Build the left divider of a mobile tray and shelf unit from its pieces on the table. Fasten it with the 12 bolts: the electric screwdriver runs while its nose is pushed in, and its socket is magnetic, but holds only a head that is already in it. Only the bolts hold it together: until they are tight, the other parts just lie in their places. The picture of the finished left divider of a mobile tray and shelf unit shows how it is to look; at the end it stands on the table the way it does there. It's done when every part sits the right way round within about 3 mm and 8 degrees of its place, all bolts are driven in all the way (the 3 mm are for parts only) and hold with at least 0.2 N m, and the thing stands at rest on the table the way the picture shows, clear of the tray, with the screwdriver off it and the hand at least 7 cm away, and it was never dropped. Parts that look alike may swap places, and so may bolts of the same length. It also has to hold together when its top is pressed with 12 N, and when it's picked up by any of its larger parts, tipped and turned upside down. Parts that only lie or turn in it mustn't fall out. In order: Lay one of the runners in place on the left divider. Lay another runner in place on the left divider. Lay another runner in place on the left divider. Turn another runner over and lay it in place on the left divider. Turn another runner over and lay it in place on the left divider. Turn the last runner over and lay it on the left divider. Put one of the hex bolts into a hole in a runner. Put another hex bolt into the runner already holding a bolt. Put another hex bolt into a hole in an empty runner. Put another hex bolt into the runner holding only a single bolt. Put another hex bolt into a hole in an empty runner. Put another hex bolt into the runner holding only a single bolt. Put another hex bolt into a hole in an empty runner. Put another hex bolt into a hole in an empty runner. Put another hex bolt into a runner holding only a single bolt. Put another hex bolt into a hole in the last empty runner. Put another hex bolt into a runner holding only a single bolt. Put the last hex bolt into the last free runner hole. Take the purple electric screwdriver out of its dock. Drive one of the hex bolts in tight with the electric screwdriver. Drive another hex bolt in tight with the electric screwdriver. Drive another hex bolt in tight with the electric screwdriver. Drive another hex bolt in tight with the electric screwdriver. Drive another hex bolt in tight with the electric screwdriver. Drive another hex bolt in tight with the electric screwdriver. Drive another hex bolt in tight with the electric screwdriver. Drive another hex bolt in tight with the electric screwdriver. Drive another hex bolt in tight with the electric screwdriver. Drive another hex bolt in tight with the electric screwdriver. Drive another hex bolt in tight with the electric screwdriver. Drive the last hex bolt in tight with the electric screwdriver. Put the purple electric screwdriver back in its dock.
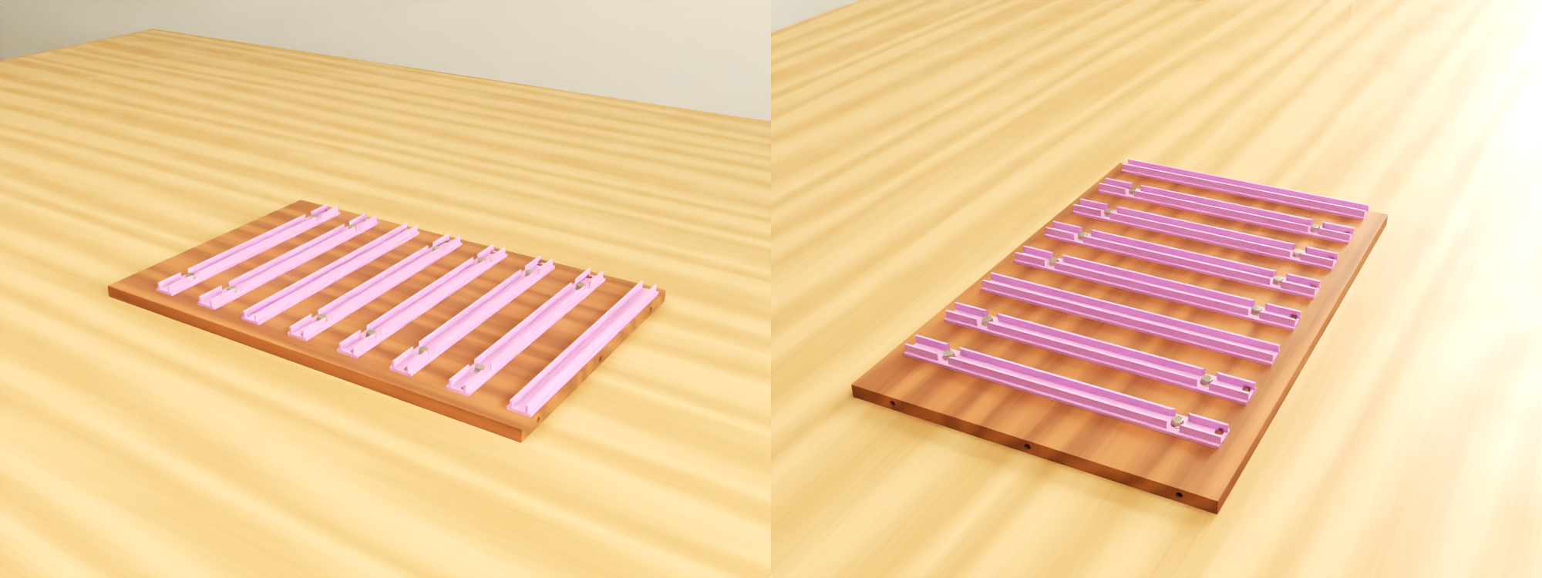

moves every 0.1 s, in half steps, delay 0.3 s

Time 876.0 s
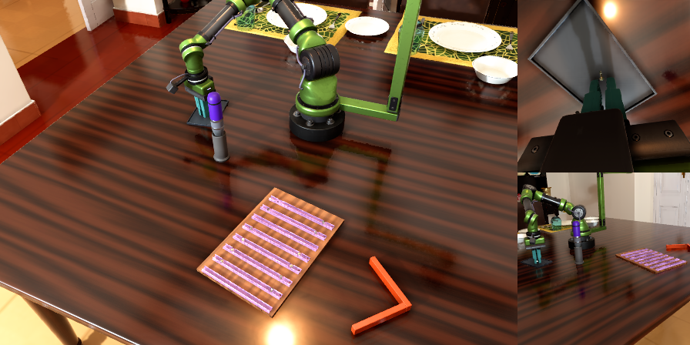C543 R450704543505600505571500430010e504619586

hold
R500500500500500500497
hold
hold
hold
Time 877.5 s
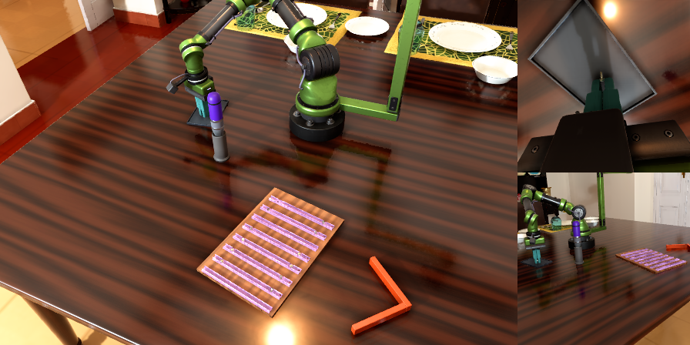C543 R450704543505600505571500430005e504619586

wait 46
R500496500500500500504
R500492500
R500478500
R500462500e512486499
R500444498
R498428498
R498424498
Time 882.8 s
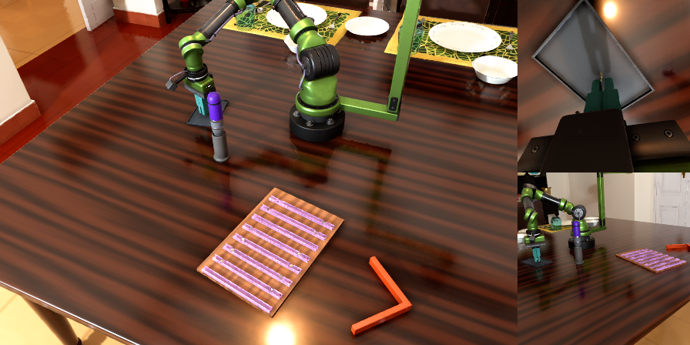C543 R450702543505600505571500430005e504618586

R502430500
R504446500
R500464502
R498482502
hold
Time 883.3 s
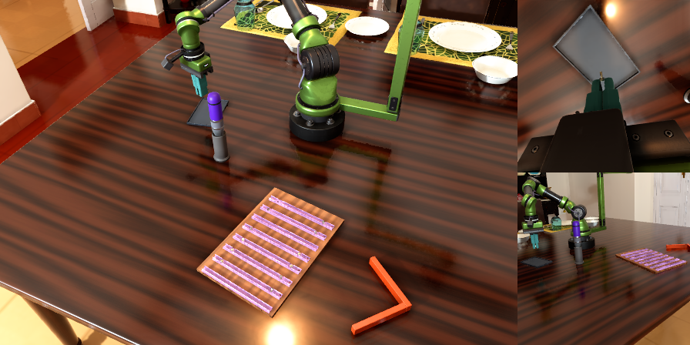C543 R450685543504600505571500430005e510609583

R500498500
Re500508506
hold
hold
hold
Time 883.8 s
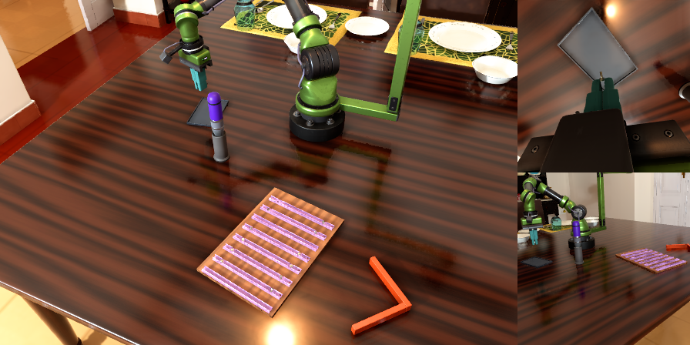C543 R450679543505600505571500430005e511606582

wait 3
R500492500498498502500
R500482500498494502500
R500470498496492502500
R502460498496490504500e523478491
R504450496494488506500
R507440490494484506500e535470488
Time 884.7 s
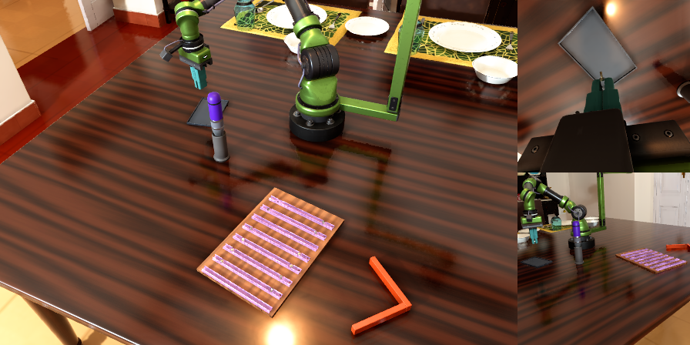C543 R450678543504600504572500431005e512607583

R509430485490480507500e539468484
R513422477488474507500e543468483
R520416467485470509500e545470481
R527414454483464509500e545470479
R532414436477458509500e542470477
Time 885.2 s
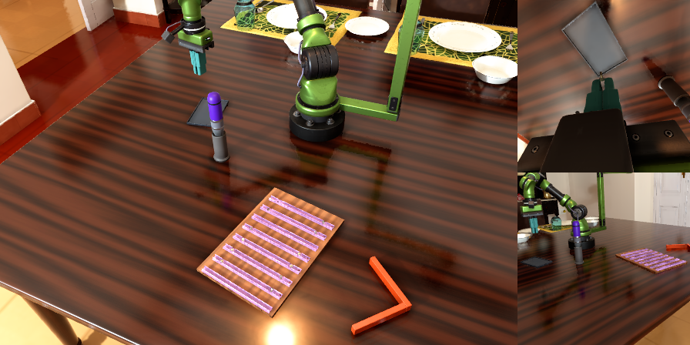C543 R451663541498600498581500442005e520600580

R537422418473452508500e536472474
R540438410474450506500e528472470
R538456410474452504500e520470463
R535472416474454500500e515466453
R533484420476456499500e512462441
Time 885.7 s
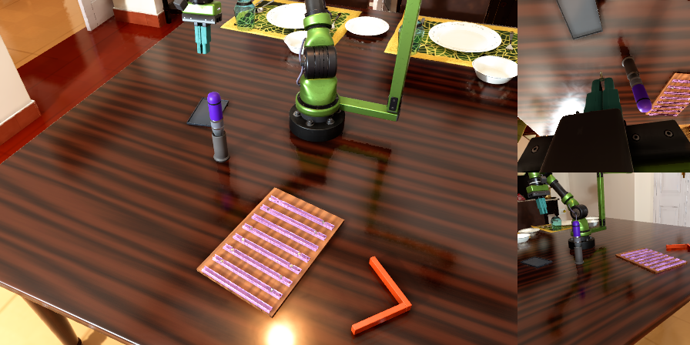C543 R459641527494597478596500473005e532592574

R531494424478458497500e508460428
R529502428478460497500e505460416
R526508435480462495500e502462408
R526510443482466495500e496468402
R523512447484466495500e492474397
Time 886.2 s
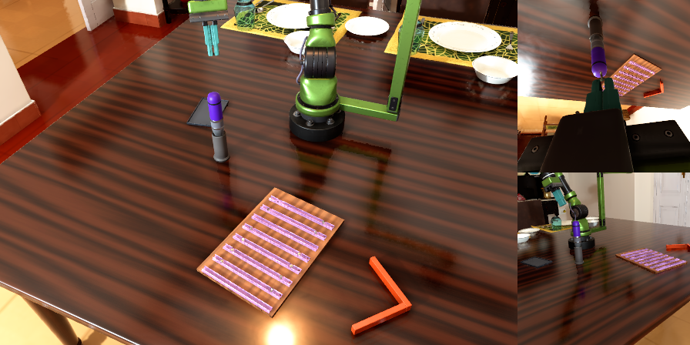C543 R468634504507590457599499515005e536582560

R523516447486466495500e485482395
R525522445486462493500
R528528444485460489500
R530532440483456489500e457506415
R530536442485456487500e450512435
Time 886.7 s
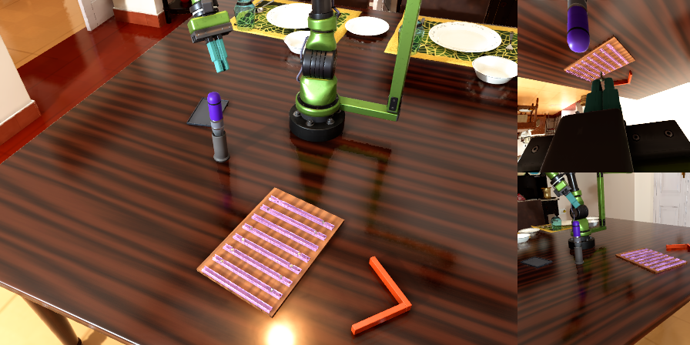C543 R475637489527582450589500546005e535574533

R531542446485454485500
R533544446487454485500e443520448
R533546450487456485500
R533548452489458483500e442528460
R535552452491458481500
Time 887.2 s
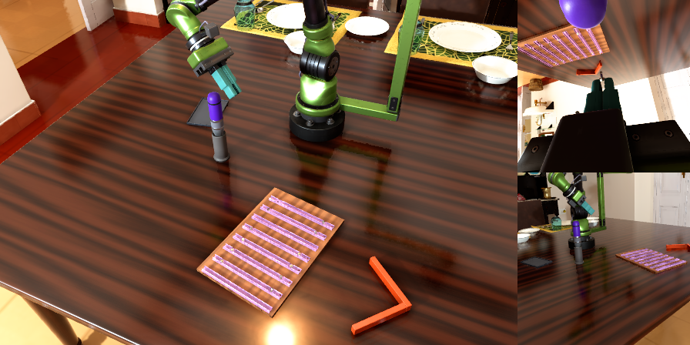C543 R483646474555571455564499577005e523576512

R537554454493460482500e442538458
R537554454493464482500
R535550456495470484500e450542461
R535548458497474484500
R532544462497480484500
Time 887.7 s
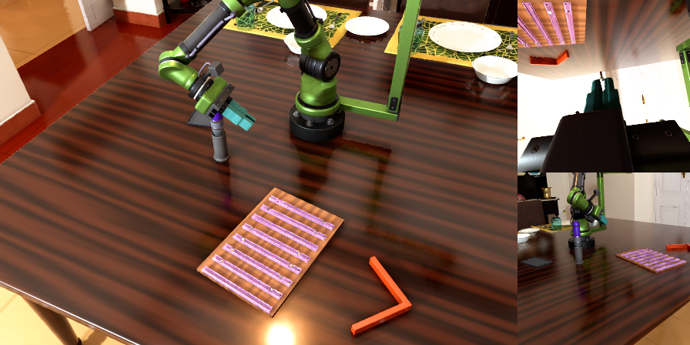C543 R492659461579556476529499596005e507585500

R530538464497486486500
R528532468499490486500e476536472
R524528469499494488500
R520524471499498490500
R518518473499500492500
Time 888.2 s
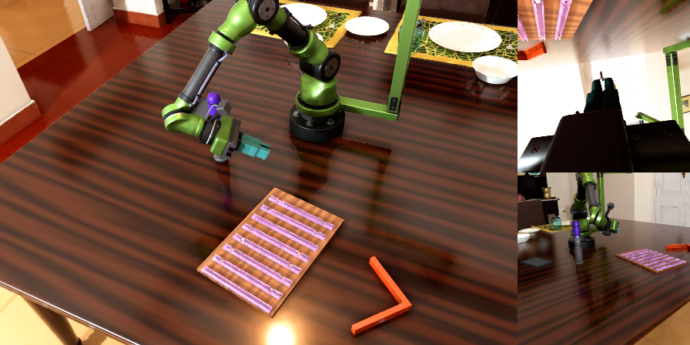C543 R501671450590542493507500600005e497596489

R513514479500502492500
R509508483500502494500
R505504490
hold
hold
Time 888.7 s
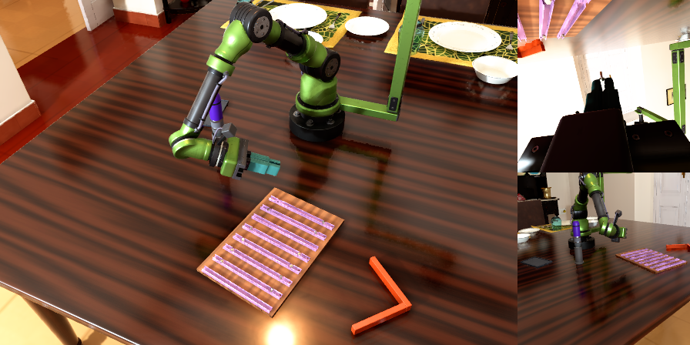C543 R507677443594533496505500600005e493603483

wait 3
R500504500
R500514500
R500532500
R500552502
R500562502
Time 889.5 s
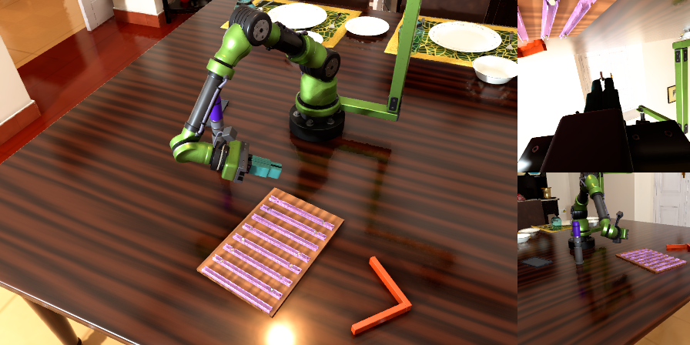C543 R507678442595532495505500600005e493604482

R500564500
R500554500
R500536500
R500518500
hold
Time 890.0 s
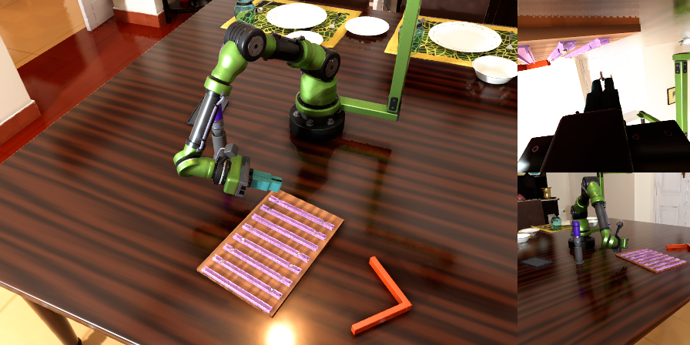C543 R507691442595532495505500600005e489613478

hold
hold
hold
hold
hold
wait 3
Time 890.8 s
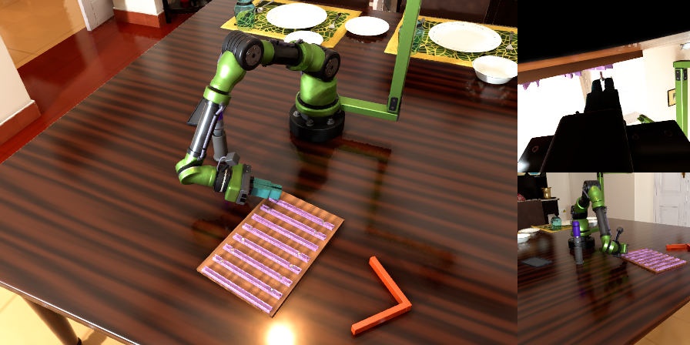C543 R507696442595532495505500600005e488616477

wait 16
R500502498
R498504496
R498506496
R500506498
R502506500
R500506500
R500506500
R500504500
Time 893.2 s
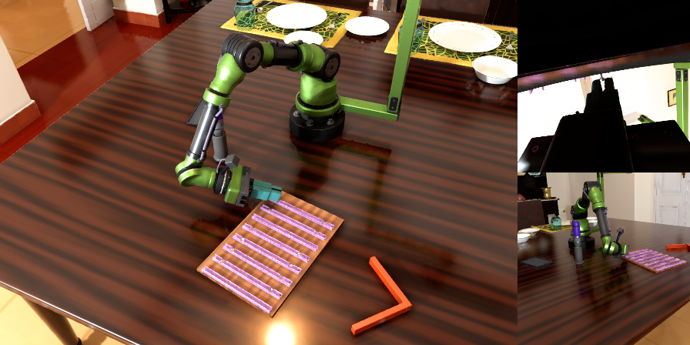C543 R507697441595532495505500600005e488617476

hold
hold
hold
hold
hold
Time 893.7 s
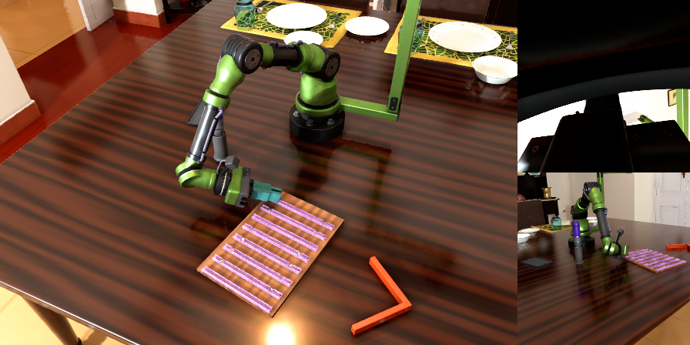C543 R507697441595532495505500600005e488618476

hold
hold
hold
hold
hold
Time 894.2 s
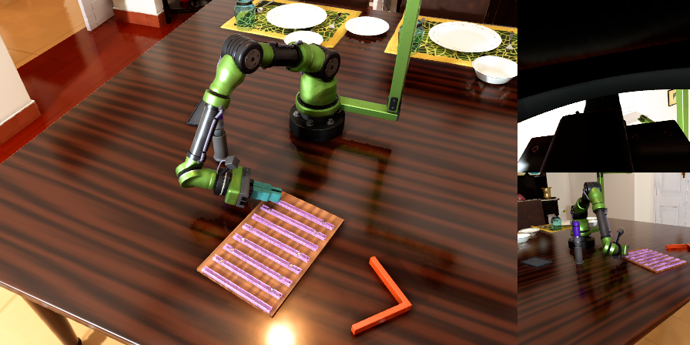C543 R507697441595532495505500600005e488618476

hold
hold
R500502502
hold
R500500504
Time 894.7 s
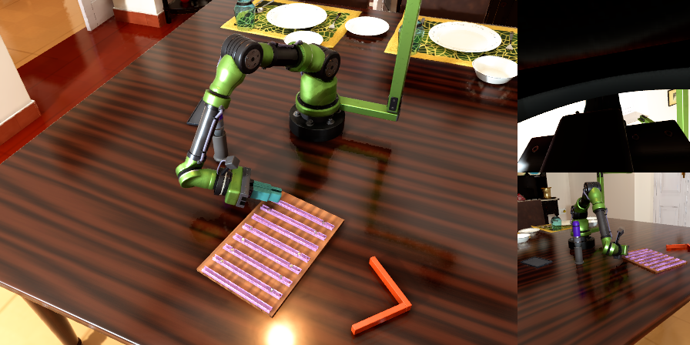C543 R507697441595532495505500600005e488618476

hold
R500502504
hold
hold
R500502500
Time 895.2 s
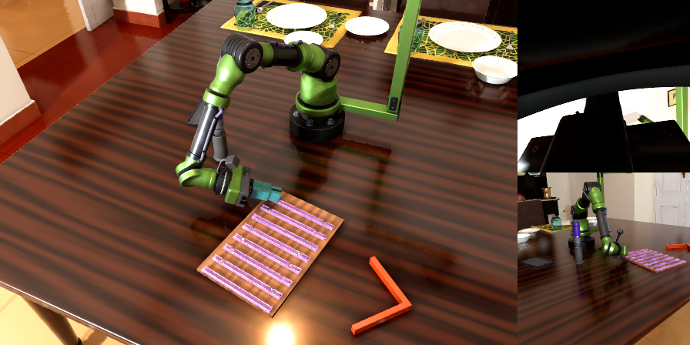C543 R507697442595532495505500600005e488617476

R500502498
R500502496
hold
hold
hold
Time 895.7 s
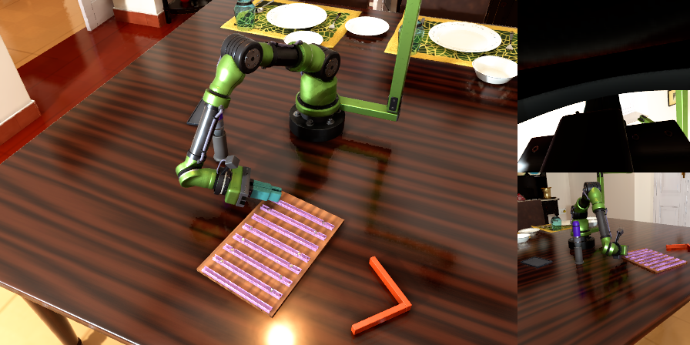C543 R507698442595532495505500600005e488618476

hold
hold
hold
hold
hold
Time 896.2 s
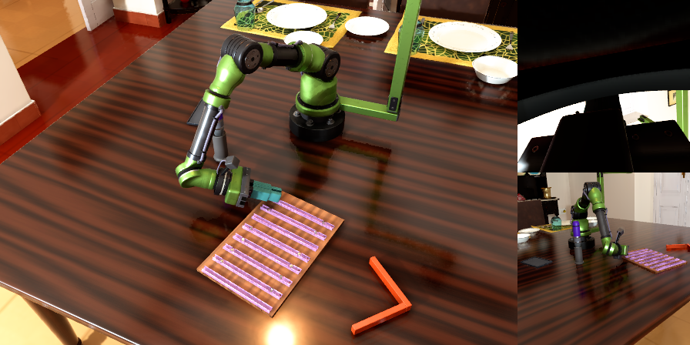C543 R507698441595532495505500600005e488618476

hold
hold
hold
R500500500
R500496500
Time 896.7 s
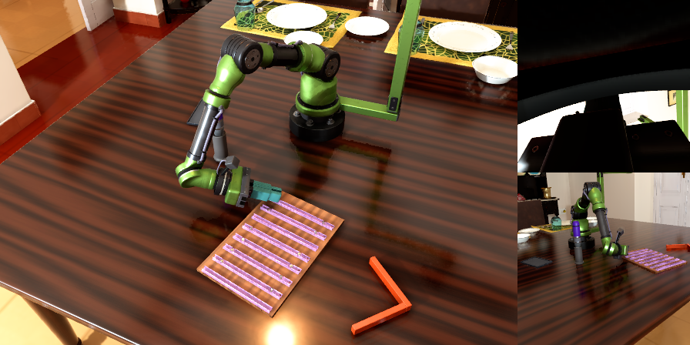C543 R507698441595532495505500600005e488618476

R498494500
hold
R498500500
R500504500
hold
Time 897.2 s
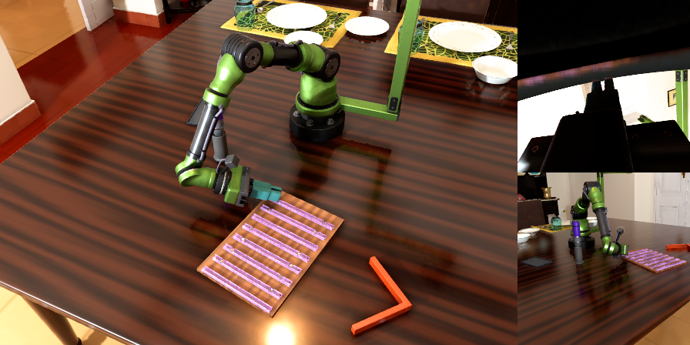C543 R507697441595532495505500600005e488617476

R502504500
hold
R504502502
hold
hold
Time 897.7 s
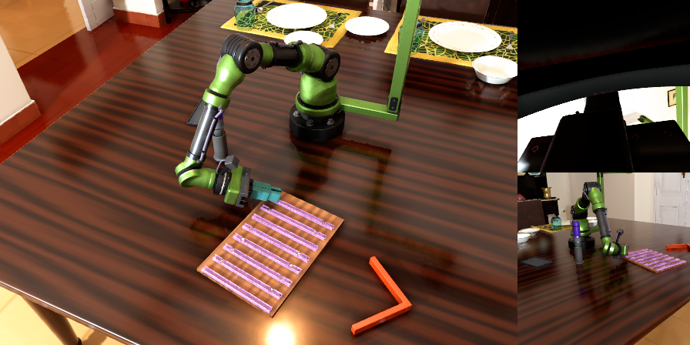C543 R507698441595532495505500600005e488618476

R502502500
hold
R500502498
hold
R498504498
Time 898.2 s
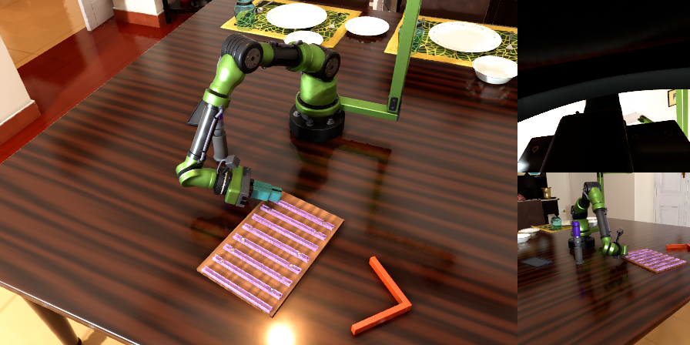C543 R507698442595532495505500600005e488617476

hold
hold
hold
hold
hold
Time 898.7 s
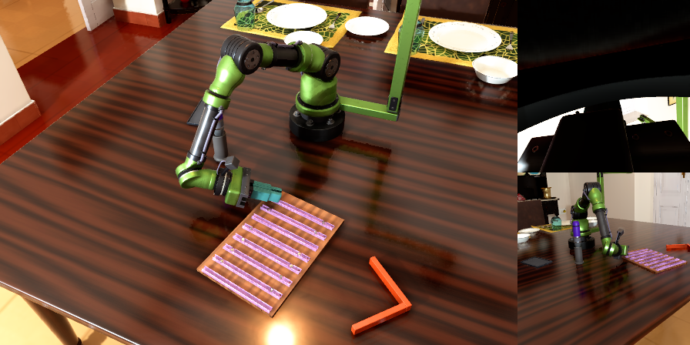C543 R507698441595531495505499600005e488618476

hold
hold
hold
hold
hold
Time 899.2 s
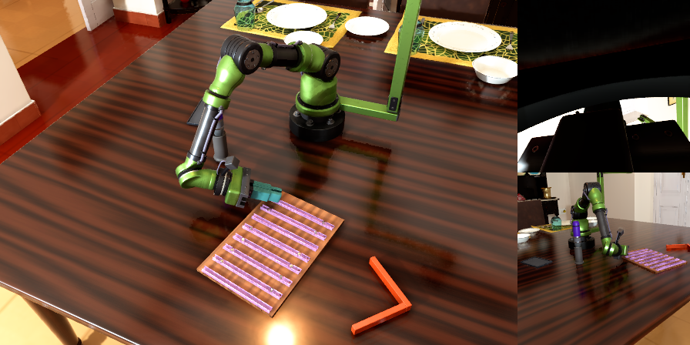C543 R507698441595531495505500600005e488618476

hold
R498502500
R498500502
hold
R498500504
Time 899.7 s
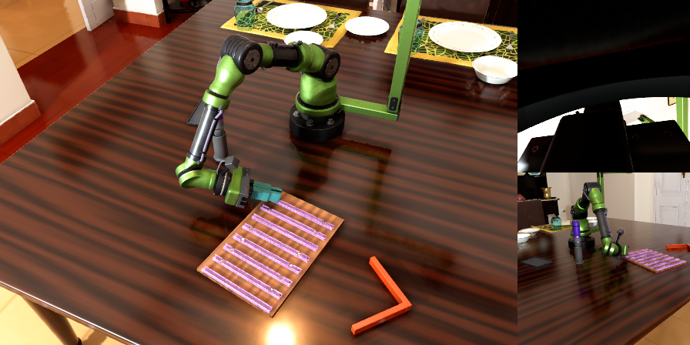C543 R507698441595531495505500600005e488618476

R498500504
hold
hold
R500502500
R500502498
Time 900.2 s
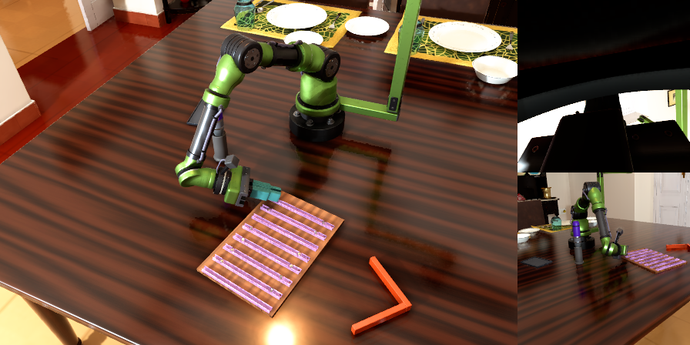C543 R507698442595532495505500600005e487618476

R502502496
hold
hold
hold
hold
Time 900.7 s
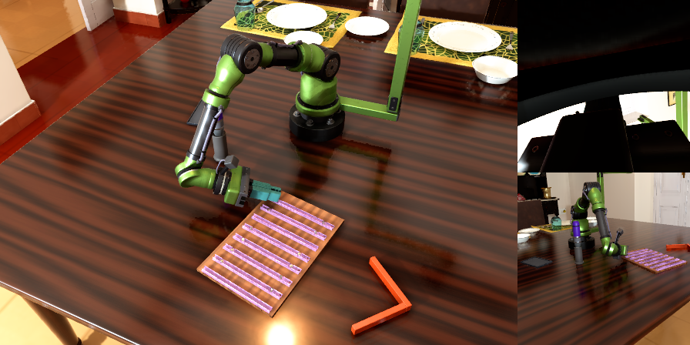C543 R507698442595532495505499600005e487618476

hold
hold
hold
hold
hold
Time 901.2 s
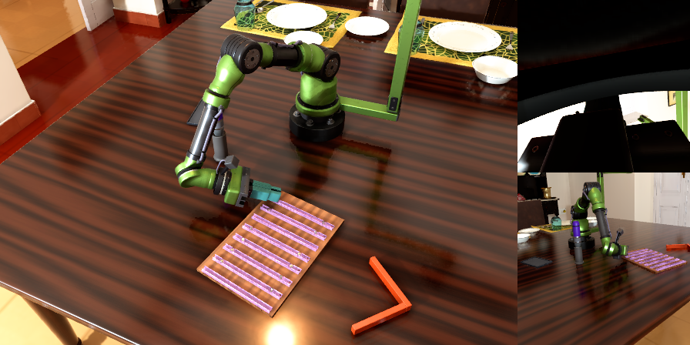C543 R507698442595532495505500600005e488618476

hold
hold
hold
R502506500
R502508500
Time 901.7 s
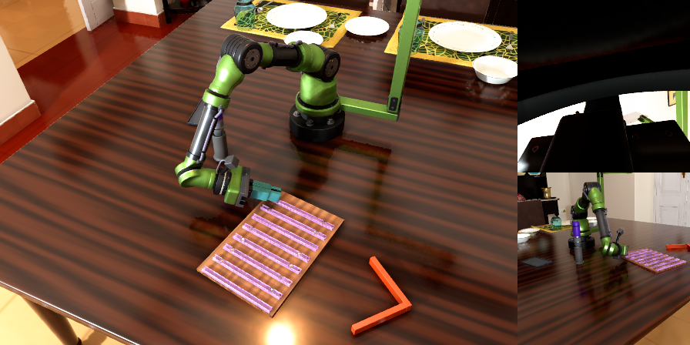C543 R507698442595532495505500600005e488618476

hold
R500510502
hold
hold
hold
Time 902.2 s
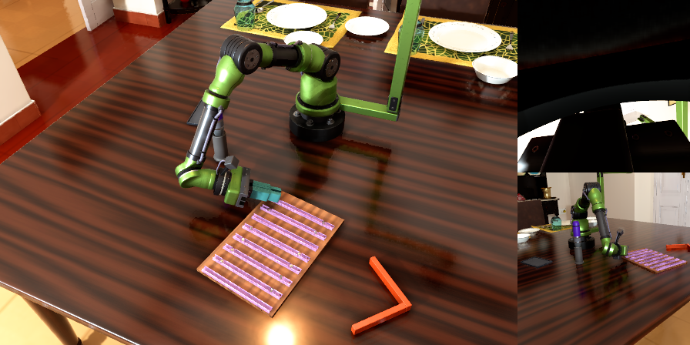C543 R507698442595531495505500600005e487618476

hold
hold
hold
hold
hold
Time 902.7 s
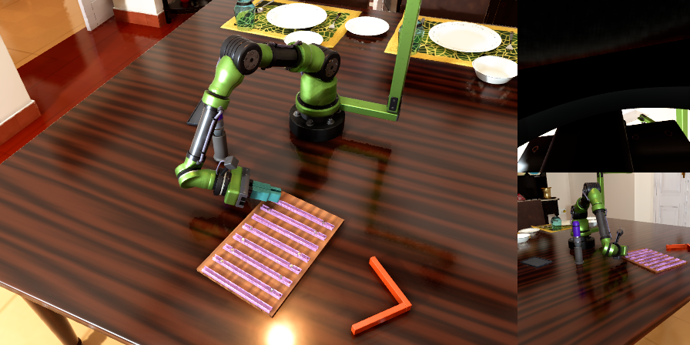C543 R507698442595531495505500600005e487618476

hold
hold
hold
hold
R502510500
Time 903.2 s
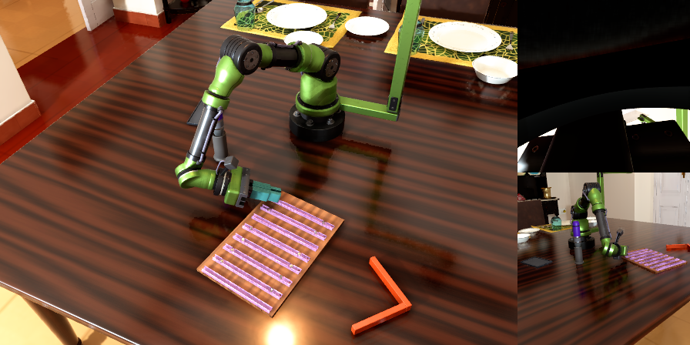C543 R507698442595531495505500600005e487618476

hold
R504510500
hold
R502508500
hold
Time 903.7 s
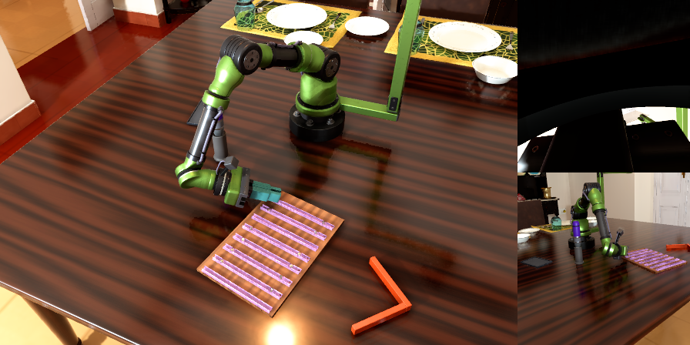C543 R507698442595531495505499600005e487618476

hold
hold
hold
hold
hold
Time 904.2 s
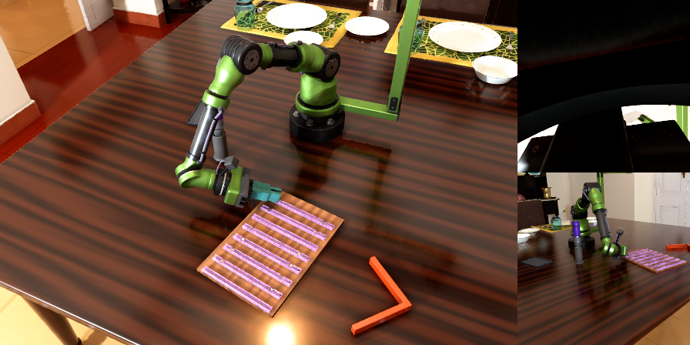C543 R507698442595531495505499600005e487618476

hold
hold
hold
hold
hold
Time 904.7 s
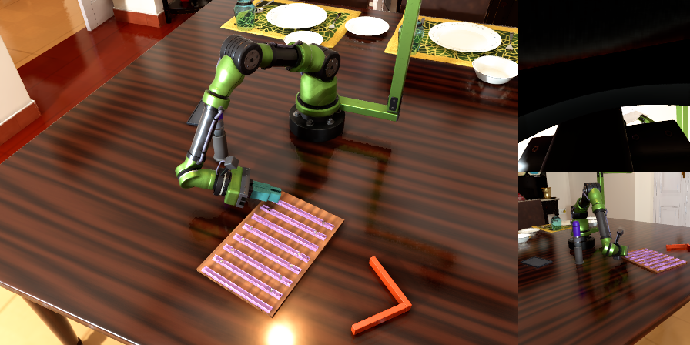C543 R507698442595531495505499600005e487618476

hold
hold
hold
R504508500
hold
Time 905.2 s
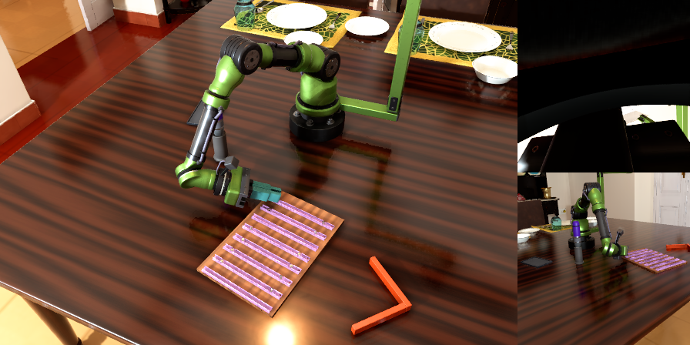C543 R507698442595531495505499600005e487618476

hold
R502508500
hold
hold
hold
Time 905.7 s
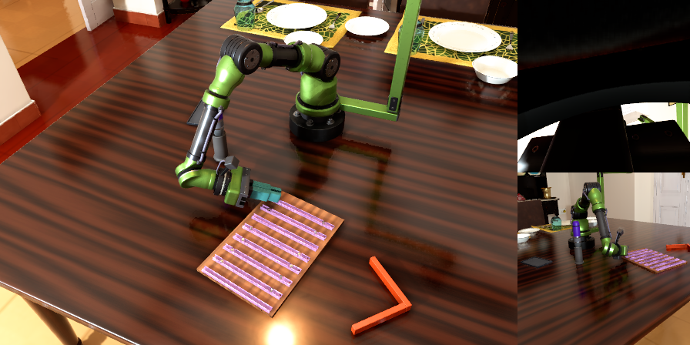C543 R507698442595531495505500600005e487618476

hold
hold
hold
hold
hold
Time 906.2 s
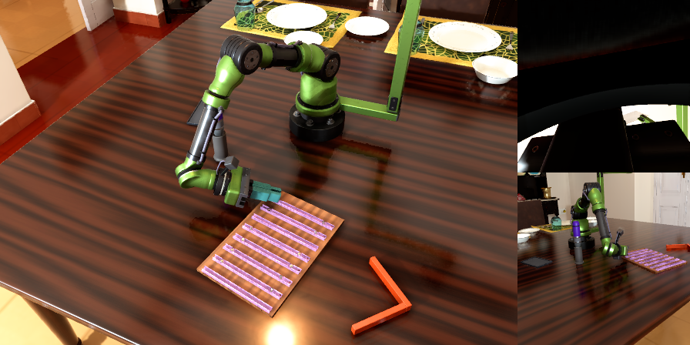C543 R507698442595531495505499600005e487618476

hold
hold
hold
hold
R502504500
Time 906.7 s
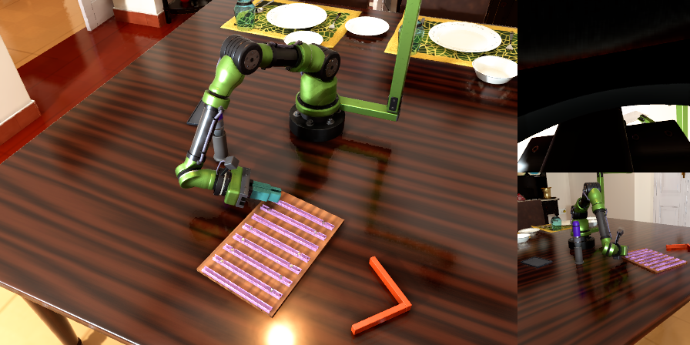C543 R507698442595531495505499600005e487618476

R502502500
hold
hold
hold
hold
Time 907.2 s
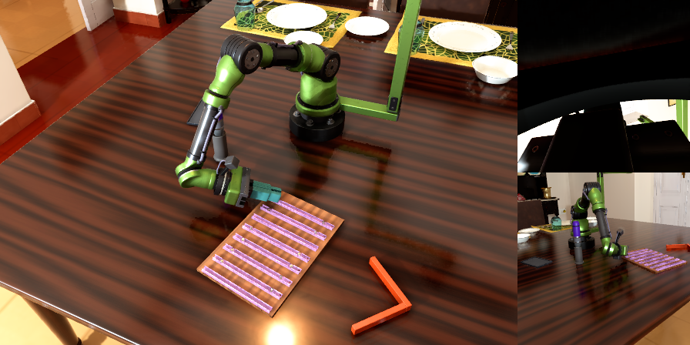C543 R507698442595532495505500600005e487618476

hold
R502500498500500500514
R502500498500500500509
hold
R500500500
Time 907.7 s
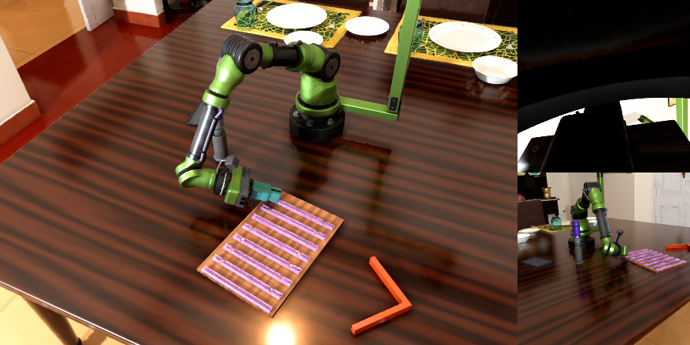C543 R507698442595532495505500600005e488618476

hold
hold
R500500500500500500504
R500498500
R500492500500500500514
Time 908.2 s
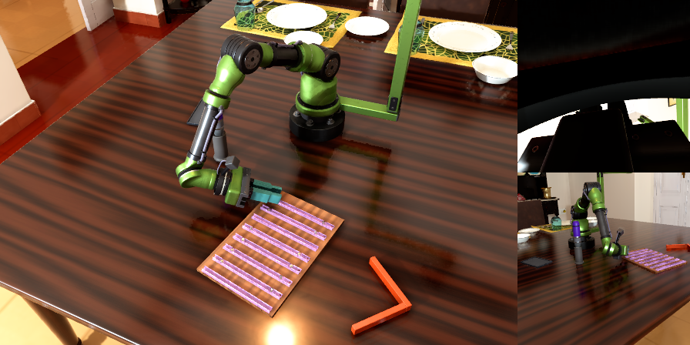C543 R507698441595532495505500600014e488618476

R502486502
R502486502
R500490500
R500496500
hold
